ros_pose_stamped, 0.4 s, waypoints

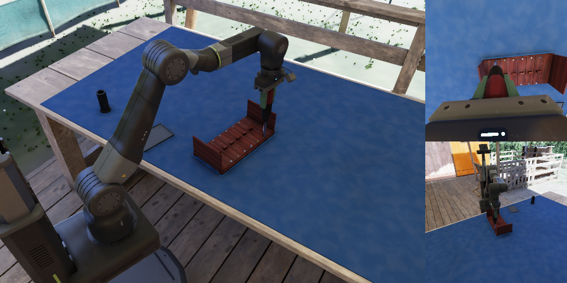R 700 -49 185, -1 -1 -100, -99 -13 1, 34. Base. Camera -75 -755 958, 44 59 -68, 79 -61 -2
pose: {position: {x: 0.7000, y: -0.0488, z: 0.1854}, orientation: {x: 0.751, y: -0.660, z: -0.001, w: 0.005}}
gripper: {position: 0.0340}
base: {forward: 0.0000, left: 0.0000, turn_left: 0.000}

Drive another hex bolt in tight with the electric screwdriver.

pose: {position: {x: 0.7006, y: -0.0477, z: 0.1803}, orientation: {x: 0.751, y: -0.660, z: 0.001, w: 0.000}}
gripper: {position: 0.0000}
base: {forward: 0.0000, left: -0.0004, turn_left: 0.000}
